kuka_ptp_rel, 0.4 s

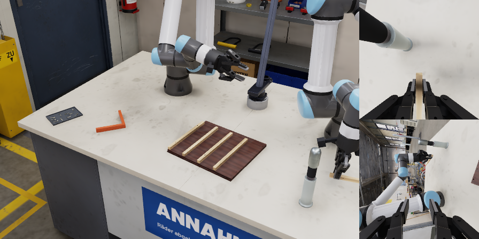R joints 18 -2 143 194 23 -126, 297 33 311, 1 97 -23, 3 -23 -97, 42. L joints -33 -8 136 131 83 -103, 455 485 113, 11 -7 -99, -94 -34 -8, 12. Camera 1658 630 1026, -71 -46 -54, -54 84 -2

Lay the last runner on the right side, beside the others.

R: PTP_REL {A1 0.23, A2 -5.85, A3 -10.72, A4 -38.76, A5 6.57, A6 -21.62}
L: PTP_REL {A1 3.02, A2 -13.60, A3 5.45, A4 -6.10, A5 -8.48, A6 -10.91}
L: GRIP(1.8)
